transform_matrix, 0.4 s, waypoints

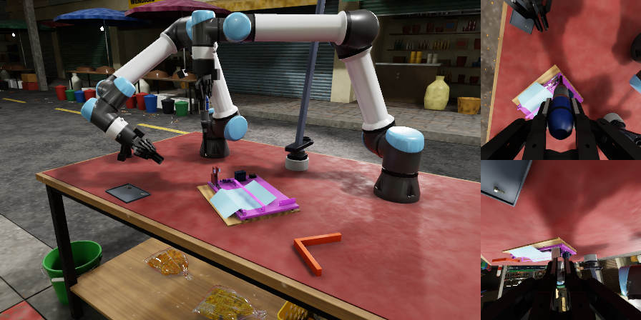R 509 -318 117, -46 62 -64, -83 -56 6, 10. L 393 -180 312, 1 -1 -100, -94 -35 -1, 29. Camera 1262 600 482, -77 -55 -31, -58 81 0
right matrix: 0.322 -0.829 -0.457 0.509 -0.556 -0.556 0.617 -0.318 -0.766 0.055 -0.640 0.117; gripper: 0.010
left matrix: 0.347 -0.938 0.010 0.393 -0.938 -0.347 -0.011 -0.180 0.014 -0.005 -1.000 0.312; gripper: 0.029

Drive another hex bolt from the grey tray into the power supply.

right matrix: 0.434 -0.856 -0.282 0.559 -0.811 -0.507 0.293 -0.364 -0.393 0.101 -0.914 0.103; gripper: 0.015
left matrix: 0.333 -0.943 0.002 0.325 -0.943 -0.333 -0.005 -0.117 0.006 0.000 -1.000 0.294; gripper: 0.000
